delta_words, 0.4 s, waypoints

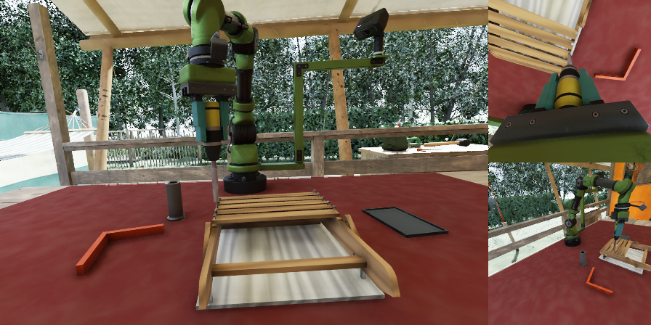R -63 14 443, 0 100 0, -85 0 -52, 34. Camera 243, -1 16 99, 100 5 0

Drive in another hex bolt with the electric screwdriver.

R right 2 down 5 near 4 close 10
